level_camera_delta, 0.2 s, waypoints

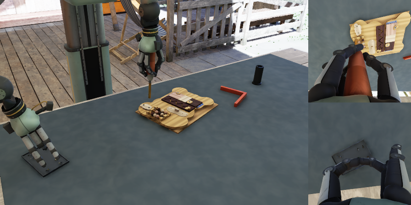R -350 560 707, 33 93 15, 44 -1 -90, 0, tips 0 -8 128, 23 84 143, 0 6 130, -23 78 145. L -9 436 1013, 3 100 0, 85 -3 53, 27, tips 0 15 144, 23 0 146, 0 -30 147, -23 -1 146. Base. Camera 644, 0 50 87, 100 0 0

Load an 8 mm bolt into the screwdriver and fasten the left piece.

R511493522512494479500t500503498i500505497m500495497r500500500 L470493471494500511485t500483492i500499500m500527491r500500501 B500500500
